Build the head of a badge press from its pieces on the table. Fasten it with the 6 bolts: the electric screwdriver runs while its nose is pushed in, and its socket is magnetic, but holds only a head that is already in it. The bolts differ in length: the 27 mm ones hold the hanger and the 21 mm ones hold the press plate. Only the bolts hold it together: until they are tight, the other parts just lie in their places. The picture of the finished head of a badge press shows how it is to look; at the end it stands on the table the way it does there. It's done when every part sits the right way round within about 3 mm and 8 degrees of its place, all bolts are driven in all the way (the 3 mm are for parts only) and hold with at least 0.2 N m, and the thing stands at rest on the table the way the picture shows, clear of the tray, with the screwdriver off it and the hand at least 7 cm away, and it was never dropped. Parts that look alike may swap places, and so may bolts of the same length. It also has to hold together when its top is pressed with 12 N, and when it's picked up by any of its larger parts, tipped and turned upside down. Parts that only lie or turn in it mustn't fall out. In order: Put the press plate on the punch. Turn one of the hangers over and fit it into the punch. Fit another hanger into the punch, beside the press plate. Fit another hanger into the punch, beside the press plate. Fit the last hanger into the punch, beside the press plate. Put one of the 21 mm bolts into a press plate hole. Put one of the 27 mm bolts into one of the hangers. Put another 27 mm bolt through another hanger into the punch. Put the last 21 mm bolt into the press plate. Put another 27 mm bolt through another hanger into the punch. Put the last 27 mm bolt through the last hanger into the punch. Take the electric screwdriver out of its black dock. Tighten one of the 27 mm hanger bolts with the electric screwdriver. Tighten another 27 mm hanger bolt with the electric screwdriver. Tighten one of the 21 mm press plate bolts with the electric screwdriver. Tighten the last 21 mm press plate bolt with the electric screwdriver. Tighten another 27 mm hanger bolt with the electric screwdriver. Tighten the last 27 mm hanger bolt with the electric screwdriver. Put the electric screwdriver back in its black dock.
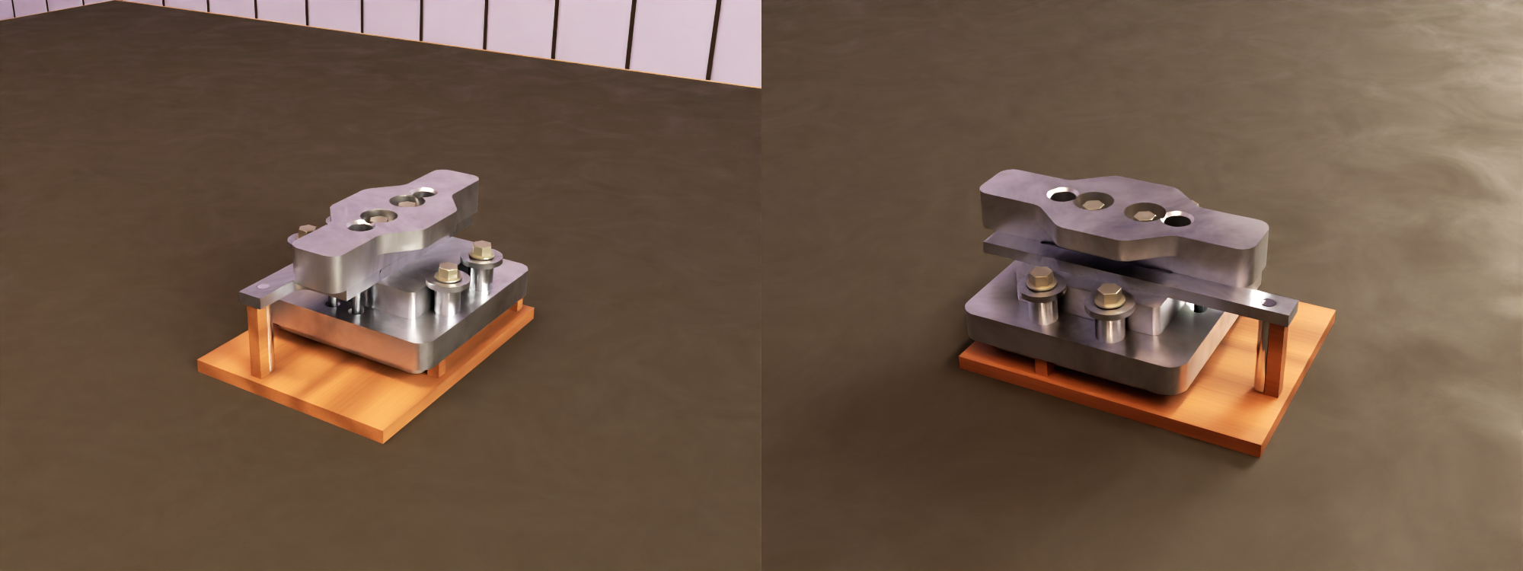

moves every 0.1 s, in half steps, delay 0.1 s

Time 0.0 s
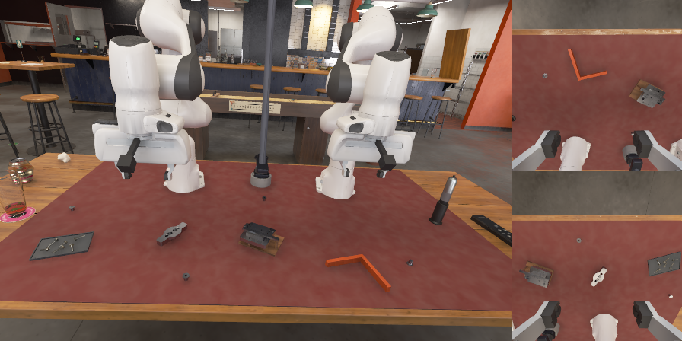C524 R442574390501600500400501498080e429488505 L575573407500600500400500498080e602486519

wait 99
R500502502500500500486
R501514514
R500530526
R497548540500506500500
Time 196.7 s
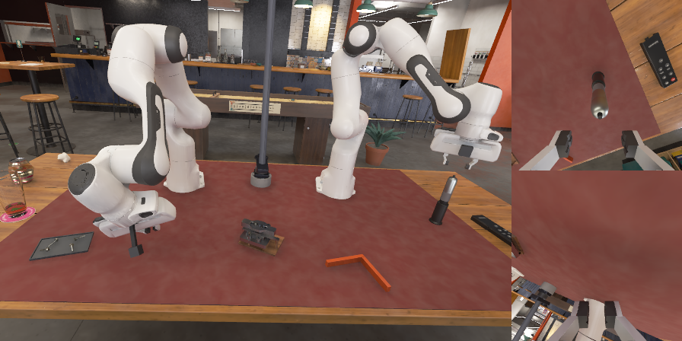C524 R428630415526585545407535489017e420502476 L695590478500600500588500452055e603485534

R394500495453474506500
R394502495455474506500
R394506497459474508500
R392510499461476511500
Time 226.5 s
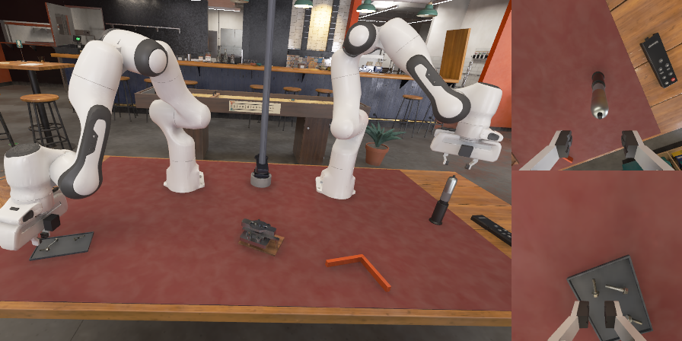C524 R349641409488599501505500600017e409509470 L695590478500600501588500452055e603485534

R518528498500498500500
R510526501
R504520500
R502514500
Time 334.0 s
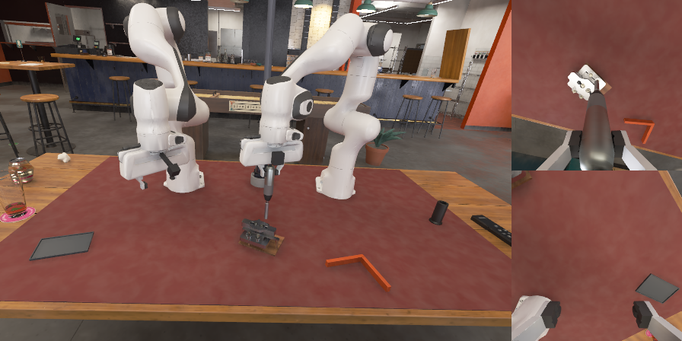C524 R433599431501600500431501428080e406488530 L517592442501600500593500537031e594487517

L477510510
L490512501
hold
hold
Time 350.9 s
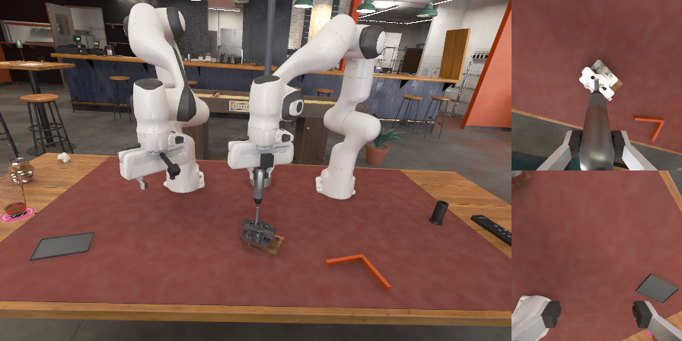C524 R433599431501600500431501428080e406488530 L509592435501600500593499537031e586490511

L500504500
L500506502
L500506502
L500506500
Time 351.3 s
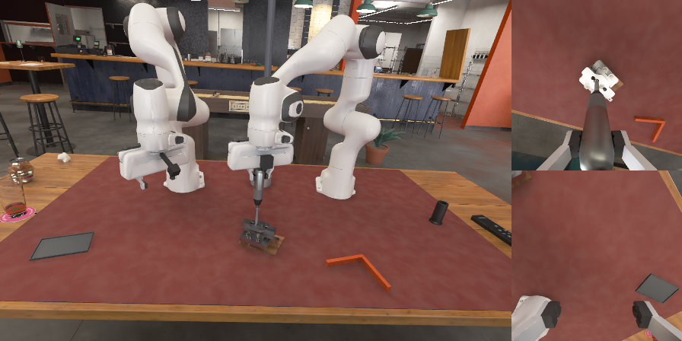C524 R433599431501600500431501428080e406488530 L509593435500600500593500537031e586490511

L500508500
hold
L500506500
hold
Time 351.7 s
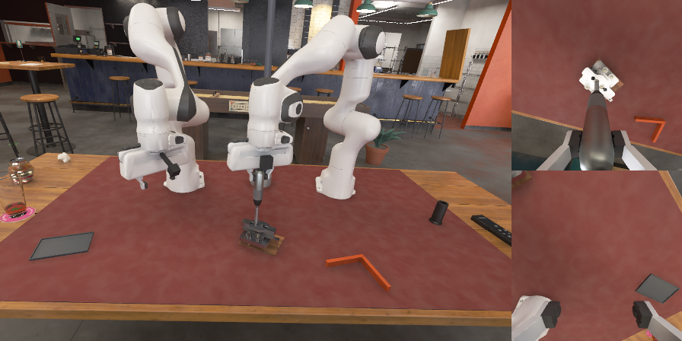C524 R433599431501600500431501428080e406488530 L509593435501600500593499537031e585490511

hold
hold
hold
hold
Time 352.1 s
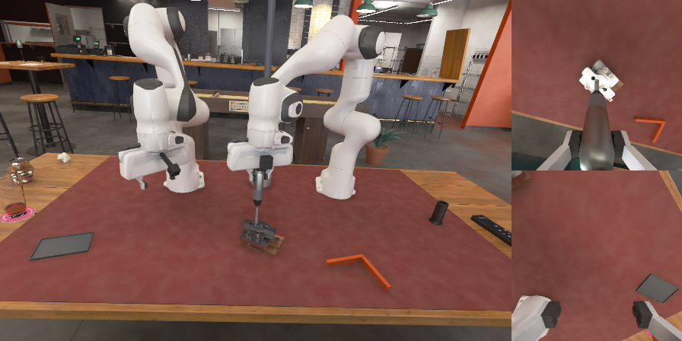C524 R433599431501600500431501428080e406488530 L509593435501600500593499537031e585490511

hold
L500506502
hold
L500504504
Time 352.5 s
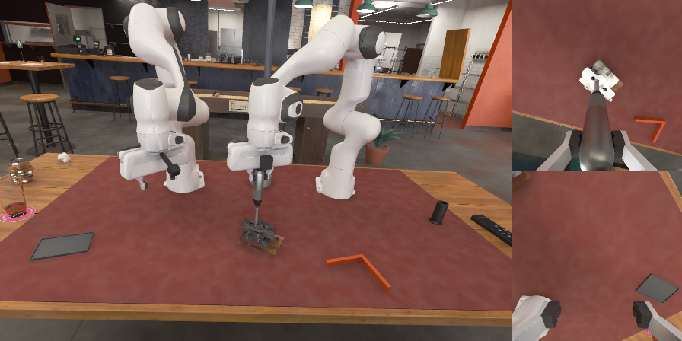C524 R433599431501600500431501428080e406488530 L509593435501600500593500537031e585490511

L500504502
L498506500
L498506496
L500506496
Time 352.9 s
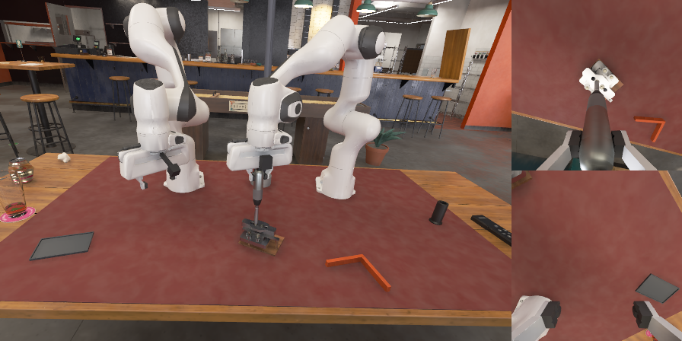C524 R433599431501600500431501428080e406488530 L509593435501600500593499537031e585490511

L502506498
L504508502
L504506504
L504506504
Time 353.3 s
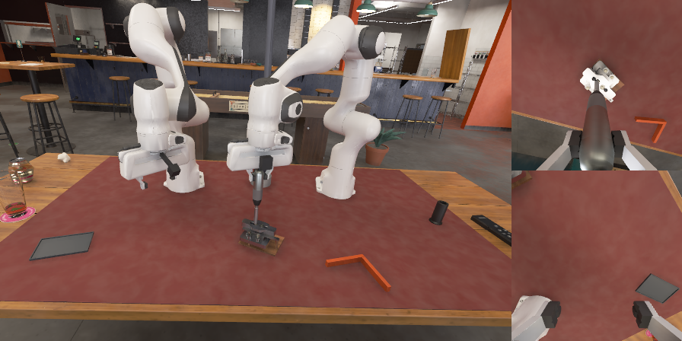C524 R433599431501600500431501428080e406488530 L509593435500600500593500537031e585490511

L502506502
L498508502
L496508500
L498502500
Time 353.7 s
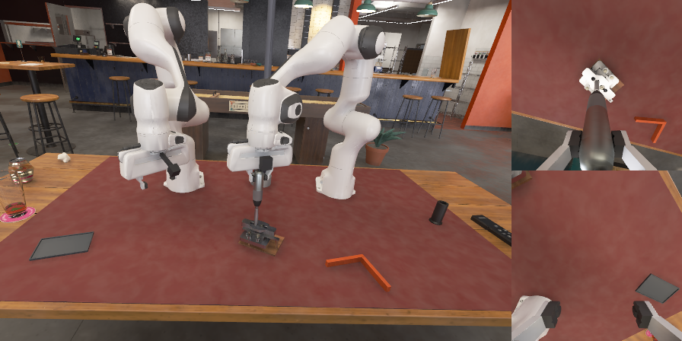C524 R433599431501600500431501428080e406488530 L509594435501600500593499537031e585490511

hold
hold
hold
hold
hold
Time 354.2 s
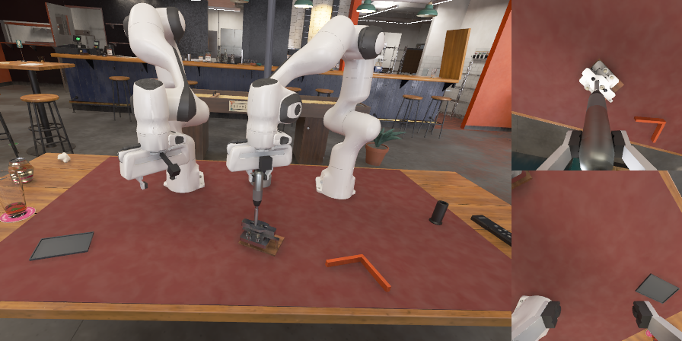C524 R433599431501600500431501428080e406488530 L509594435501600500593499537031e585490511

hold
hold
L502504500
L502506500
L500506500
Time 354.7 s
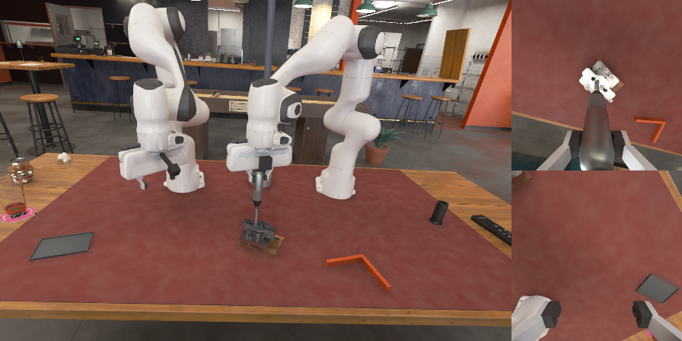C524 R433599431501600500431501428080e406488530 L509594435501600500593499537031e585490511

L498508500
hold
L500506498
hold
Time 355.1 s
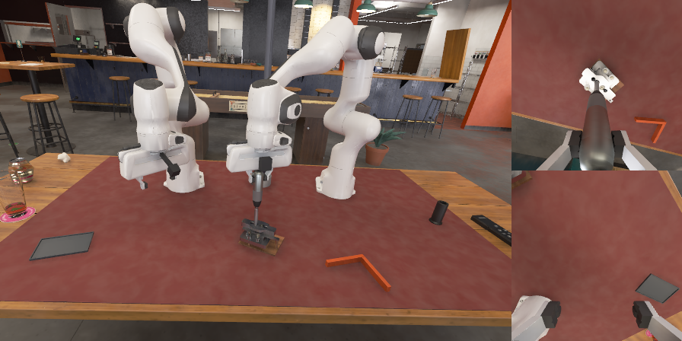C524 R433599431501600500431501428080e406488530 L508594435501600500593499537031e585491510

L502508498
L502508500
L502508502
hold
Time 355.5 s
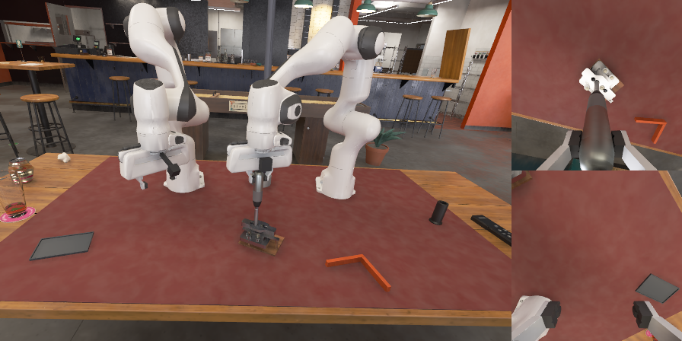C524 R433599431501600500431501428080e406488530 L509594435501600500593499537031e585491510

L500508502
hold
L500508500
L502508498
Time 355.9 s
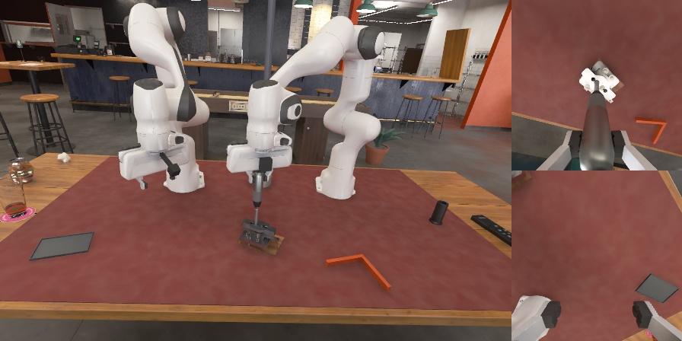C524 R433599431501600500431501428080e406488530 L509595435501600500593499537031e585491510

L502508496
L502508498
L502508500
L502510502
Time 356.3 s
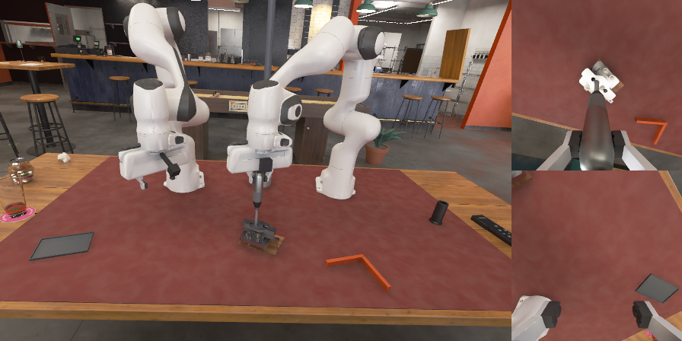C524 R433599431501600500431501428080e406488530 L509595435501600501593499537031e585491510

hold
hold
hold
hold
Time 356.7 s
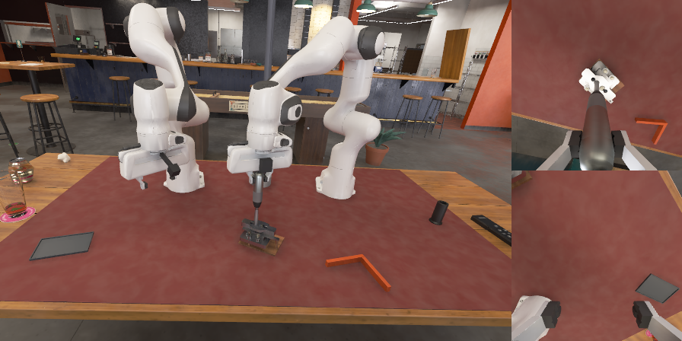C524 R433599431501600500431501428080e406488530 L509595435501600500593499537031e585491510

L500508500
hold
L500510500
hold
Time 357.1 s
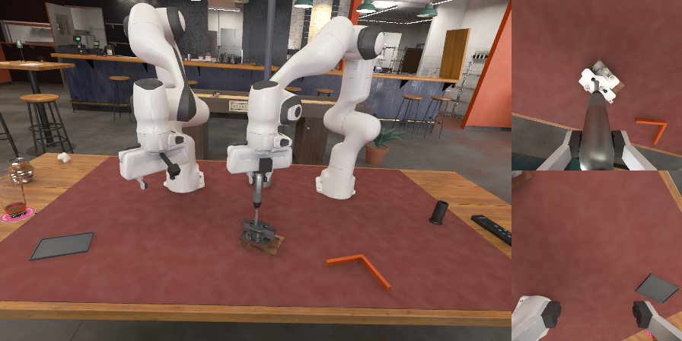C524 R433599431501600500431501428080e406488530 L509595435501600500593499537031e584491510

hold
L500508500
L500510500
hold
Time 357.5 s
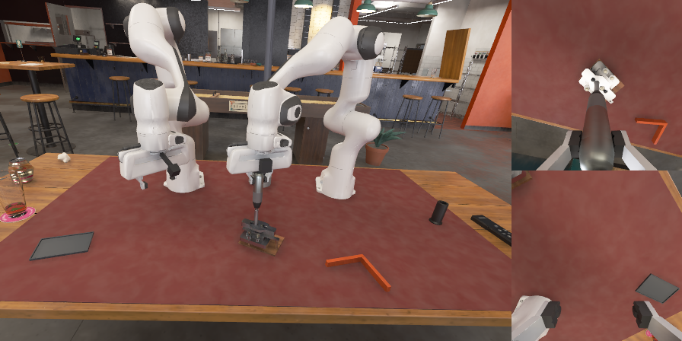C524 R433599431501600500431501428080e406488530 L509596435501600500593499537031e584491510

hold
hold
hold
L500510500
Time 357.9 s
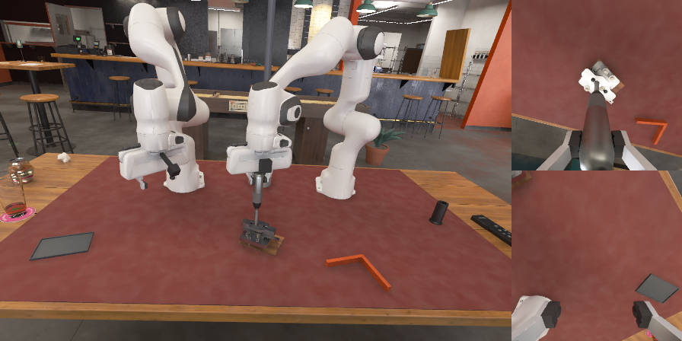C524 R433599431501600500431501428080e406488530 L509596435501600500593499537031e584491510

hold
hold
hold
L500510500
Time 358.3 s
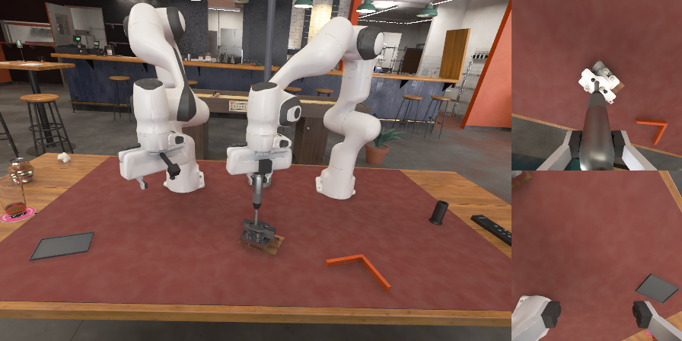C524 R433599431501600500431501428080e406488530 L509596435501600500593499537031e584491510

hold
hold
hold
hold
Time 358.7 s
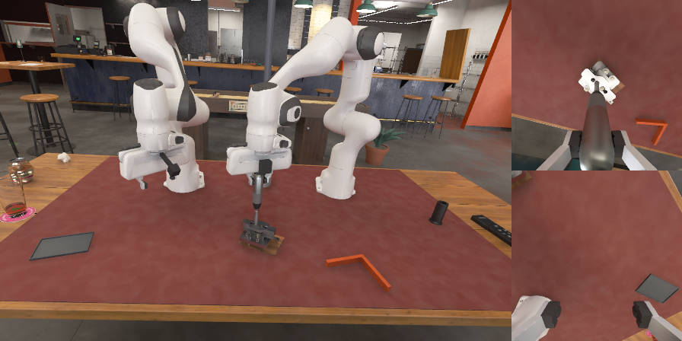C524 R433599431501600500431501428080e406488530 L509596435501600500593499537031e584491510

hold
hold
hold
hold
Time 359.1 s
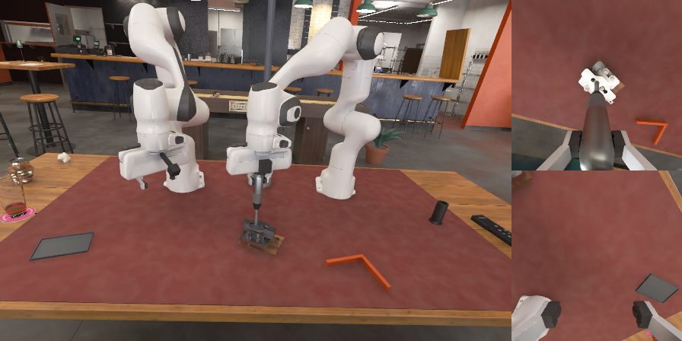C524 R433599431501600500431501428080e406488530 L509596435501600500593499537031e584491510

hold
hold
hold
hold
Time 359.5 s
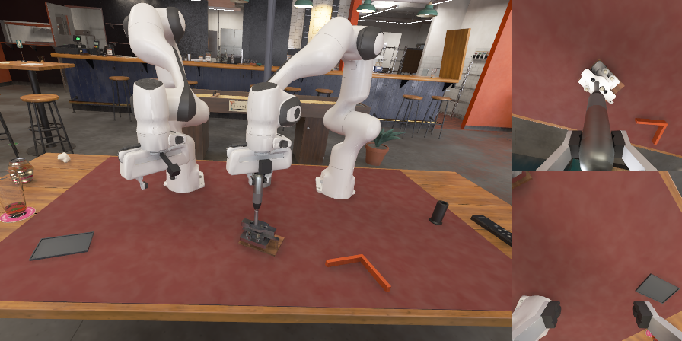C524 R433599431501600500431501428080e406488530 L509596435501600500593499537031e584491510

hold
hold
hold
hold
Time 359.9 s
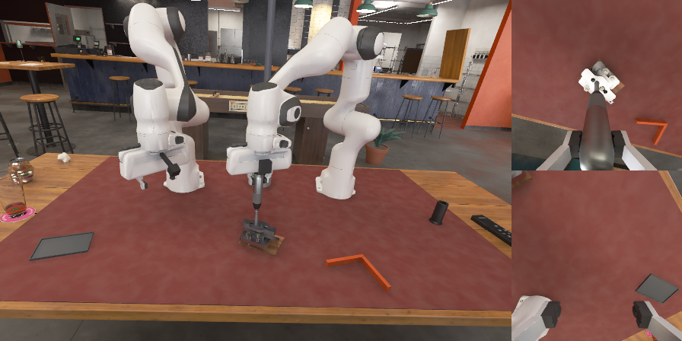C524 R433599431501600500431501428080e406488530 L509596435501600500593499537031e584491510

hold
hold
hold
hold
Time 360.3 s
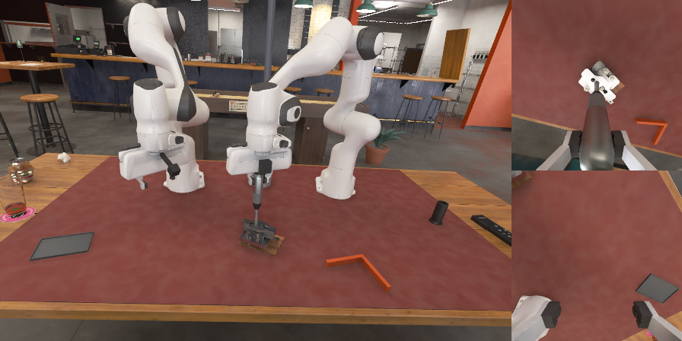C524 R433599431501600500431501428080e406488530 L509596435501600500593499537031e584491510

hold
hold
hold
hold
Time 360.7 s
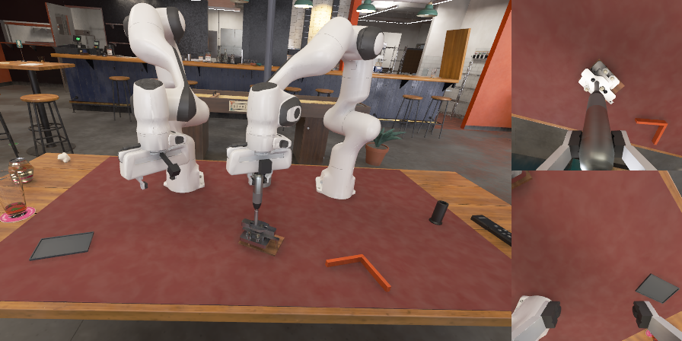C524 R433599431501600500431501428080e406488530 L509596435501600500593499537031e584491510

hold
hold
hold
hold
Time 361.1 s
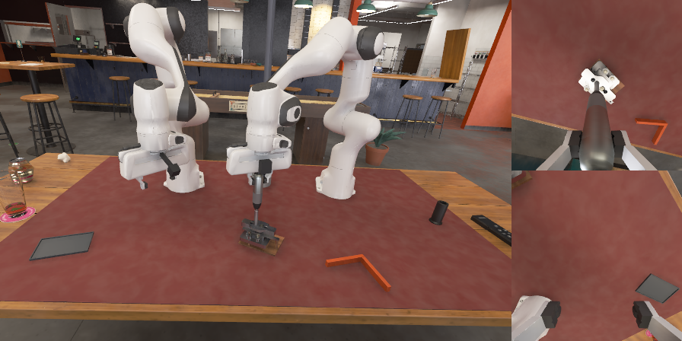C524 R433599431501600500431501428080e406488530 L509596435501600500593499537031e584491510

hold
hold
hold
hold
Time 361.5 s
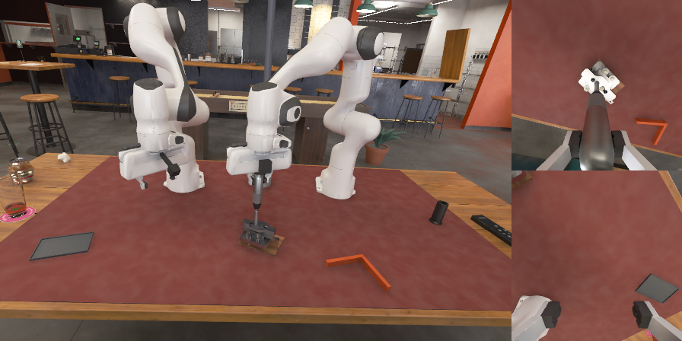C524 R433599431501600500431501428080e406488530 L509596435501600500593499537031e584491510

hold
hold
hold
hold
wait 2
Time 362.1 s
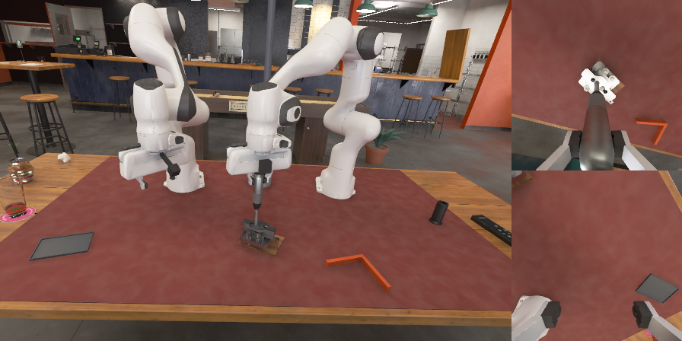C524 R433599431501600500431501428080e406488530 L509596435501600500593499537031e584491510

hold
hold
hold
hold
hold
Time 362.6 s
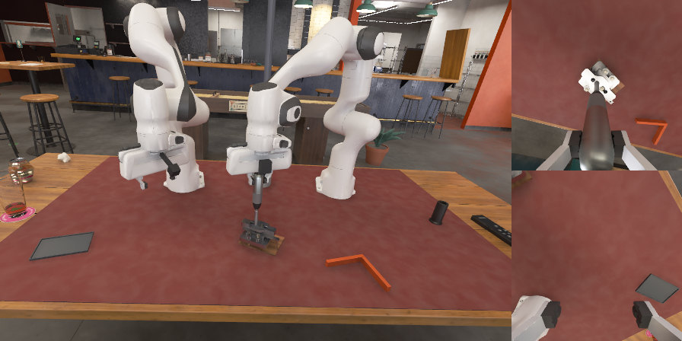C524 R433599431501600500431501428080e406488530 L509596435501600500593499537031e584491510

hold
hold
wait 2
L500508500
L500500500
